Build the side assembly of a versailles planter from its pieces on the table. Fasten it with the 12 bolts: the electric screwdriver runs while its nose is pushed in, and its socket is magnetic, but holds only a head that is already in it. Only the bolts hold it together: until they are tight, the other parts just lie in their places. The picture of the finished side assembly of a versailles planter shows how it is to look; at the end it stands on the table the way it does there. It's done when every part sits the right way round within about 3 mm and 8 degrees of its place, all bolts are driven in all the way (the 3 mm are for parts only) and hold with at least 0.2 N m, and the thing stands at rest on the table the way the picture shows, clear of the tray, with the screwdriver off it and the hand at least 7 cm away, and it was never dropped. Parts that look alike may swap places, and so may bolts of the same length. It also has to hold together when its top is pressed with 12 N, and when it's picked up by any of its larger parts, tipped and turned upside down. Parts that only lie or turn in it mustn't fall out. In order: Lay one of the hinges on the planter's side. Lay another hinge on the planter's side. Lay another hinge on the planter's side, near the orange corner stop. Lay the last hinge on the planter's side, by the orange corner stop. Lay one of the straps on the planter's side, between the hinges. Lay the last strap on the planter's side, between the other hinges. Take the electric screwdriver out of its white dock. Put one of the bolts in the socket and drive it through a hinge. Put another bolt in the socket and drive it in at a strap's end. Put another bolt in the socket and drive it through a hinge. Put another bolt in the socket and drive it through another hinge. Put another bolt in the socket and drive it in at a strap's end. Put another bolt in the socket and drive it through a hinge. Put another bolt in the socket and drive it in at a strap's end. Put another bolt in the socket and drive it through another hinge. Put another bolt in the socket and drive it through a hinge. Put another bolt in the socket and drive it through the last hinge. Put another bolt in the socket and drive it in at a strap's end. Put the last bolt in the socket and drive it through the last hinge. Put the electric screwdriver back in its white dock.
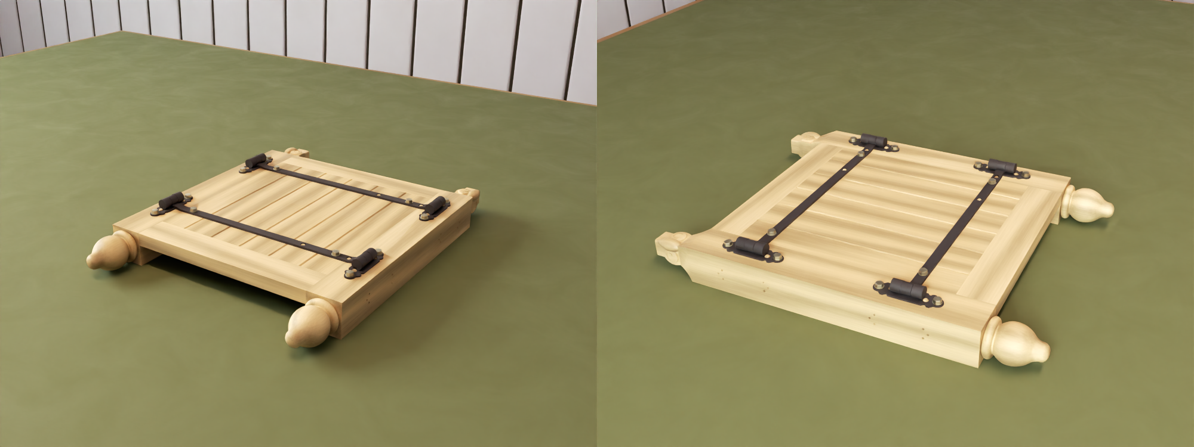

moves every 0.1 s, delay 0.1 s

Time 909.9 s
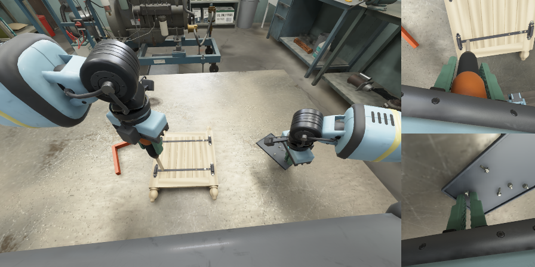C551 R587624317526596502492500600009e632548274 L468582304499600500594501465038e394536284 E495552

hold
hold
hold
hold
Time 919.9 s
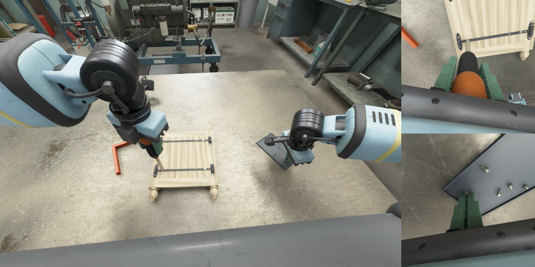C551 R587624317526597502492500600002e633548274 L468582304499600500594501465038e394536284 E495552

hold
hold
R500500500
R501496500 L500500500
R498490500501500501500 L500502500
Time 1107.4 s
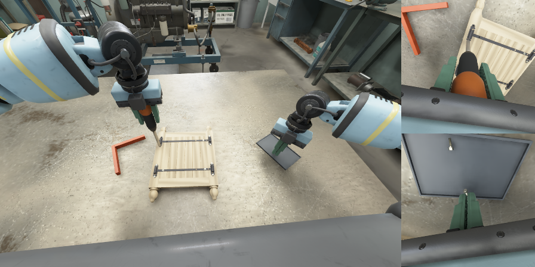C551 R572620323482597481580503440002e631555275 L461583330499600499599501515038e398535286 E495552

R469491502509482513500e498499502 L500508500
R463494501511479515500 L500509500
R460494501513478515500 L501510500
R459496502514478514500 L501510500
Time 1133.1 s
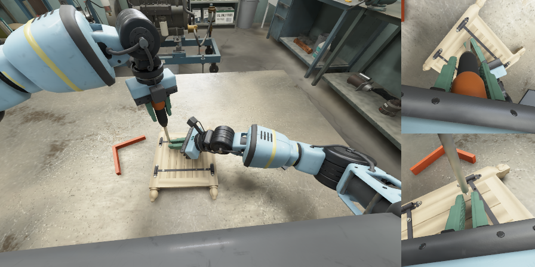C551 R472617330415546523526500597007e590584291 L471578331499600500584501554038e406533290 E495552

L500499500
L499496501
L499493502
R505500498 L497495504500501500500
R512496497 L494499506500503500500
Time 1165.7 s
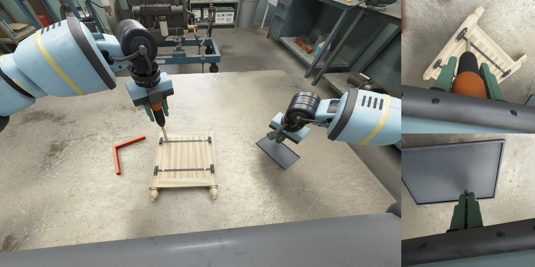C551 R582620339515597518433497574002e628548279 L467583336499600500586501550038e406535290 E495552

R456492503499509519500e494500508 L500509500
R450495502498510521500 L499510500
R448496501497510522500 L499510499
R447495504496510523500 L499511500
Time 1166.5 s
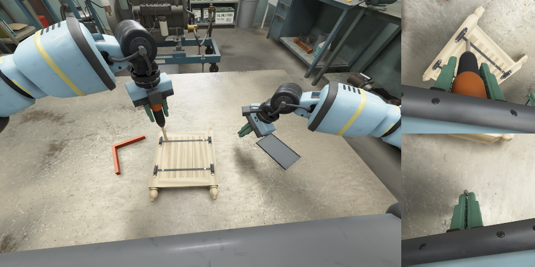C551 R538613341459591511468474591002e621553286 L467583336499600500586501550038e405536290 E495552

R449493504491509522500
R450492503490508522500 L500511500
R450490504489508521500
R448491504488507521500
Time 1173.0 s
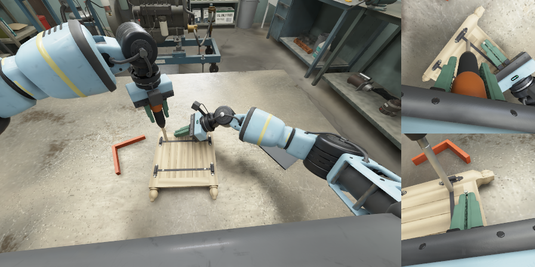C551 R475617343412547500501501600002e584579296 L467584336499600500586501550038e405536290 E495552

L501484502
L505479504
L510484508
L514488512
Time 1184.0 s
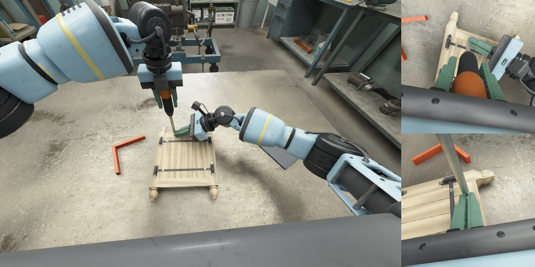C551 R475617342412547500501501600002e584579296 L474578343499600500599501513038e416533294 E495552

L500500500500505500500
L500500500500506499500
L500500500500507499500
L501500500500506500500
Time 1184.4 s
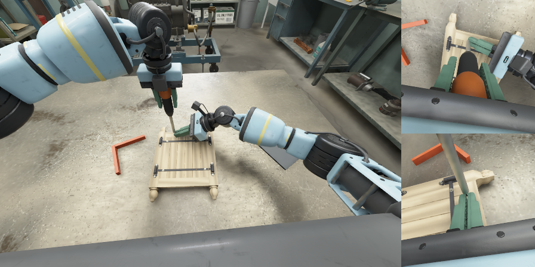C551 R475617342412547500501501600002e584579296 L474578343499600500600501504038e416533294 E495552

L501500500500506500500
L501499501500506500500
L500499501500506499500
L499499501500505499500
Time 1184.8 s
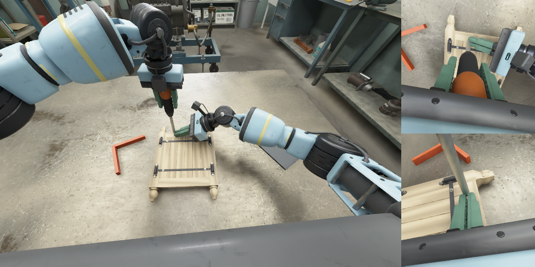C551 R475617342412547500501501600002e584579296 L474578343499600500600501495038e417533294 E495552

L499499501500501499500e499496499
Re500498501 L500499501500496500500
L500499500500494500500
L500499499500494500500
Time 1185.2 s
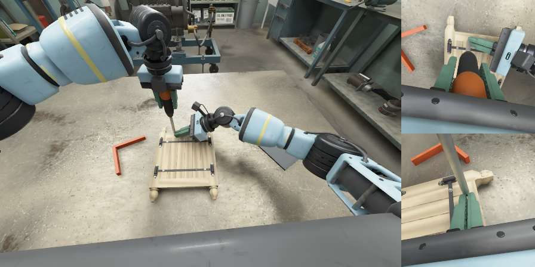C551 R475617343412547501501501600002e584579296 L474579344499600500600501496038e416534294 E495552

L500499500500495500500
hold
L501499500500499500500
L500498500
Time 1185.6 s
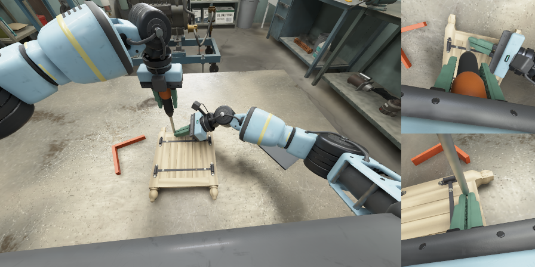C551 R475617343412547501501501600002e584579296 L474578343499600500600501502038e416533293 E495552

hold
L500498500
hold
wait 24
R501503499500499499515
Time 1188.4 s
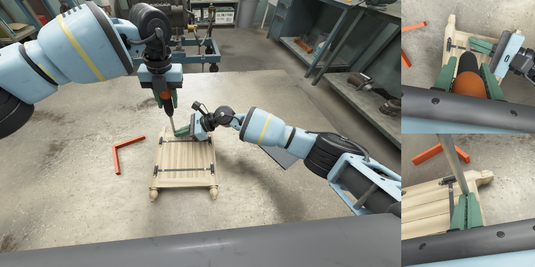C551 R475617343412547501501501600002e584579296 L474578343499600500600501502038e416533293 E495552

R500504499500499499506
R500504499500500499505
hold
hold
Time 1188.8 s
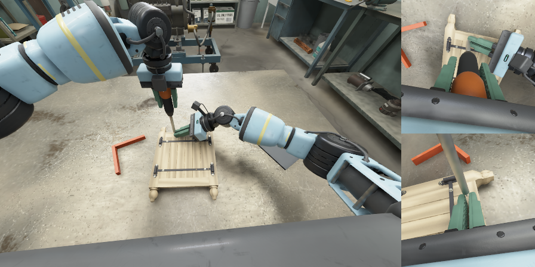C551 R475617343412547500501500600008e584579296 L474578343499600500600501502038e416533294 E495552

L500498500
L499494500
L495492499
L487492498
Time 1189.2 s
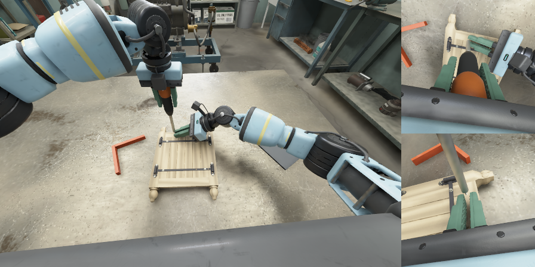C551 R475617343412547500501500600008e584579296 L474577343499600500600501502038e416533293 E495552

L478497496
L472503494e475500491
L474506494
L482505496
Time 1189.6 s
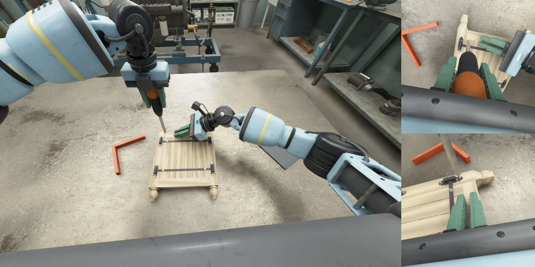C551 R475617343412547500501500600008e584579296 L464577341499600500600501502038e408532291 E495552

L492503497
L498501499
L500499500
hold
hold
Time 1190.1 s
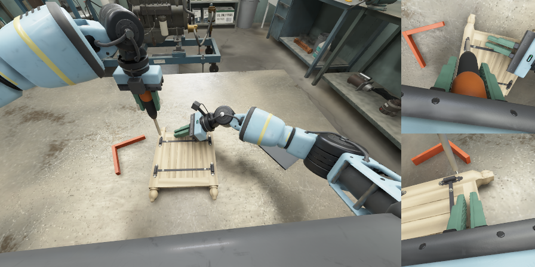C551 R475617343412547500501500600008e584579296 L460578340499600500600501502038e404533289 E495552

hold
hold
hold
hold
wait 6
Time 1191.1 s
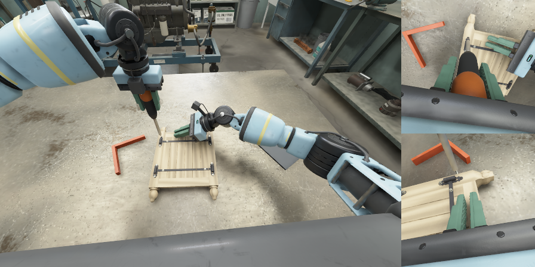C551 R475617343412547500501500600008e584579296 L461578340499600500600501502038e404533289 E495552

hold
hold
hold
hold
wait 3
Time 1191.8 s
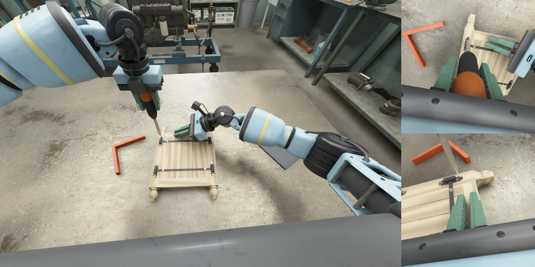C551 R475617343412547500501500600008e584579296 L461578340499600500600501502038e404533289 E495552

hold
hold
hold
hold
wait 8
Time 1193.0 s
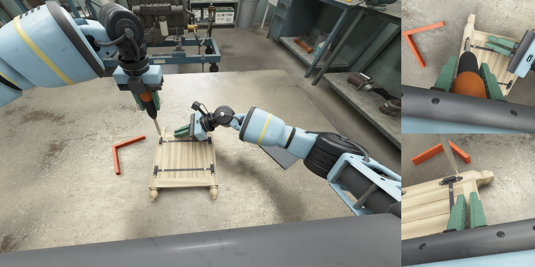C551 R475617343412547500501500600008e584579296 L461578340499600500600501502038e404533289 E495552

hold
hold
hold
hold
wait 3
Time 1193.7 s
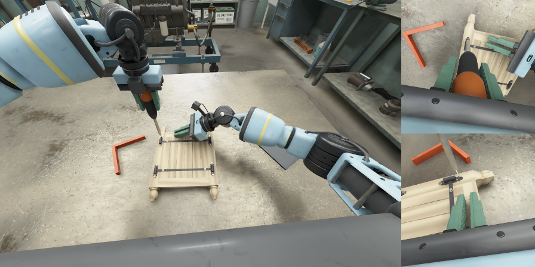C551 R475617343412547500501500600008e584579296 L461578340499600500600501502038e404533289 E495552

hold
hold
hold
hold
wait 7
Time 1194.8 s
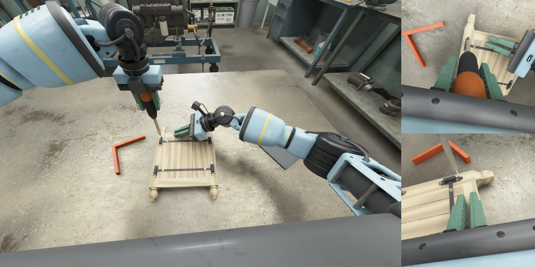C551 R475617343412547500501500600008e584579296 L461578340499600500600501502038e404533289 E495552

hold
hold
hold
hold
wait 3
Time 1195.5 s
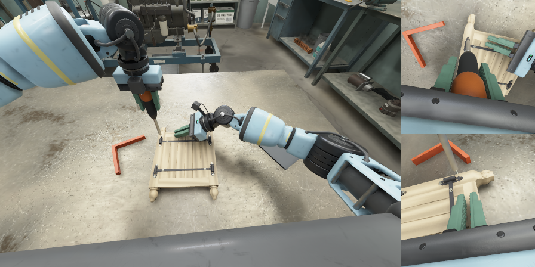C551 R475617343412547500501500600008e584579296 L461578340499600500600501502038e404533289 E495552

hold
hold
hold
hold
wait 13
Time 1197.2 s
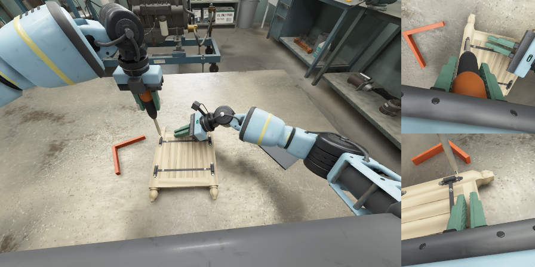C551 R475617343412547500501500600008e584579296 L461578340499600500600501502038e404533289 E495552

hold
hold
hold
hold
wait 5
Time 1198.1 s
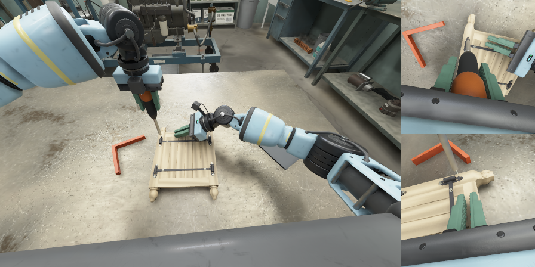C551 R475617343412547500501500600008e584579296 L461578340499600500600501502038e404533289 E495552

hold
hold
hold
hold
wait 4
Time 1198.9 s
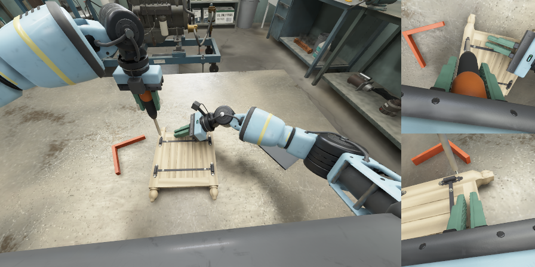C551 R475617343412547500501500600008e584579296 L461578340499600500600501502038e404533289 E495552

hold
hold
hold
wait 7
L500500501
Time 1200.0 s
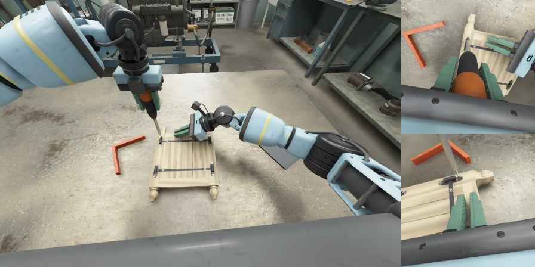C551 R475617343412547500501500600008e584579296 L461578340499600500600501502038e404533289 E495552

L499504502
L499507502
L499507502
L500505502
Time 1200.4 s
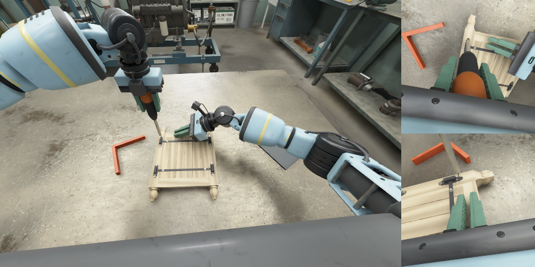C551 R475617343412547500501500600008e584579296 L460580340499600500600501502038e404534289 E495552

L500504502
L500503501
hold
L500502500
L500502499
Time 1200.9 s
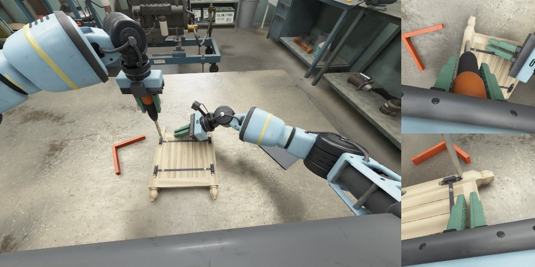C551 R475617343412547501501500600008e584579296 L460581341499600500600501502038e404535289 E495552

hold
hold
hold
hold
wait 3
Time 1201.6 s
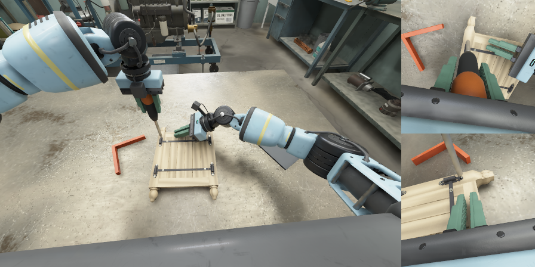C551 R475617343412547500501500600008e584579296 L460581341499600501600501502038e404535289 E495552

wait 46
L500501500
hold
hold
L501501499
hold
L501501499
L501499499
L501499499
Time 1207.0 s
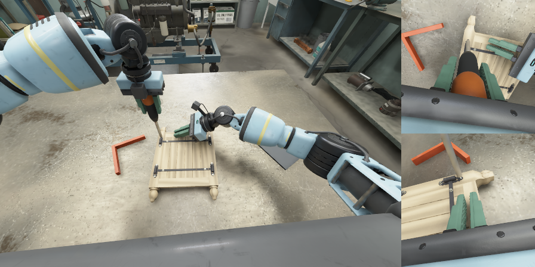C551 R475616343412547500501500600008e584579296 L460582340499600500600501502038e404535289 E495552

L501499499
hold
L500499501
L499499501
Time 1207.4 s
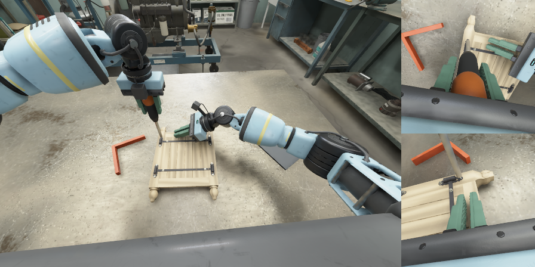C551 R475616343412547500501500600008e584579296 L461582340499600501600501502038e404535289 E495552

L499499501
L499500501
hold
hold
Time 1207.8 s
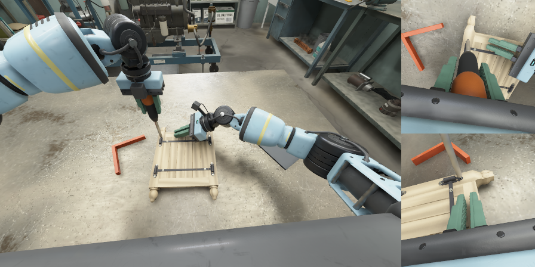C551 R475617343412547500501500600008e584579296 L460582341499600500600501502038e404535289 E495552

hold
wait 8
L500501500
L500502500
L500504500
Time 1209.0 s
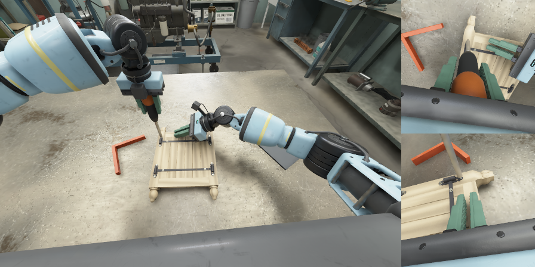C551 R475617343412547500501500600008e584579296 L460583341499600500600501502038e404535289 E495552

L500505501
L499508501
L499510501
L499510500
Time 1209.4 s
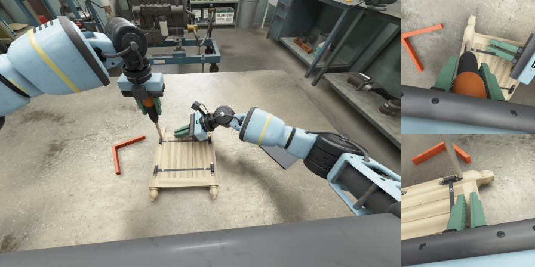C551 R475617343412547501501500600008e584579297 L460584341499600500600501502038e404536289 E495552

L500510500
L500511501
L500511501
hold
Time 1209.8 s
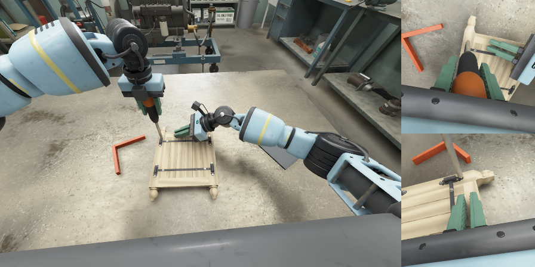C551 R475617343412547501501500600008e584579297 L460584341499600500600501502038e404536289 E495552

hold
hold
hold
hold
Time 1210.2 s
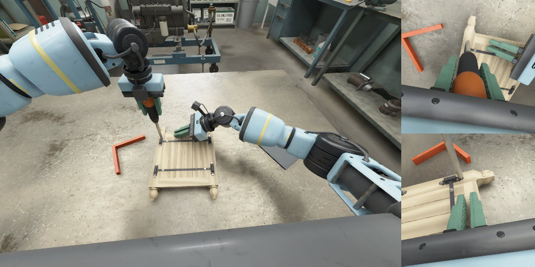C551 R475617343412547501501500600008e584579297 L460584341499600500600501502038e404536289 E495552

hold
hold
hold
hold
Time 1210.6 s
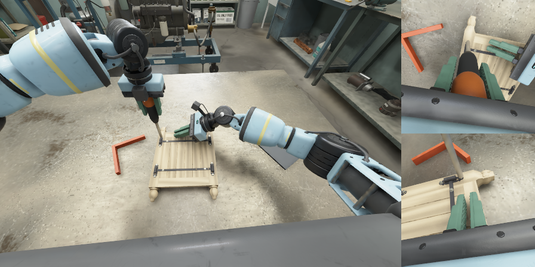C551 R475617343412547500501500600008e584579297 L460584341499600500600501502038e404536289 E495552

hold
hold
hold
hold
